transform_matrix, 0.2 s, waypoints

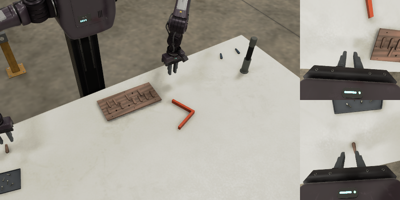R 375 -552 65, 0 1 -100, -23 -97 -1, 32. L 392 306 90, 0 -1 -100, -3 -100 1, 21. Base. Camera 1348 -391 1148, -58 34 -74, 51 86 0
right matrix: 0.974 -0.228 -0.003 0.375 -0.228 -0.974 0.007 -0.552 -0.004 -0.006 -1.000 0.065; gripper: 0.032
left matrix: 0.999 -0.034 0.000 0.392 -0.034 -0.999 -0.009 0.306 0.000 0.009 -1.000 0.090; gripper: 0.021
base: 0.000 0.000 0.000

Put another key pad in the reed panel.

right matrix: 0.995 -0.098 0.000 0.375 -0.098 -0.995 0.001 -0.567 0.000 -0.001 -1.000 0.048
left matrix: 0.999 -0.034 -0.004 0.389 -0.034 -0.999 -0.004 0.325 -0.004 0.004 -1.000 0.092
